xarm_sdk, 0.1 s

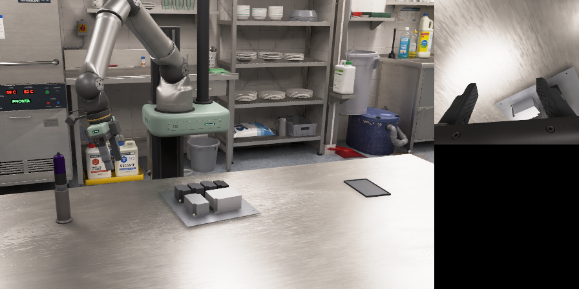R 509 -294 175, 10 24 -97, -92 39 0, 76. Base. Camera 1755 -408 595, -91 31 -29, 32 95 2
arm.set_servo_cartesian([508.5, -294.0, 174.7, 179.9, 14.9, -113.0])
arm.set_gripper_position(585)
base.move(0.0, 0.0, 0.0)

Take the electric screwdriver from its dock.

arm.set_servo_cartesian([506.4, -334.1, 193.9, 180.1, 10.8, -129.0])
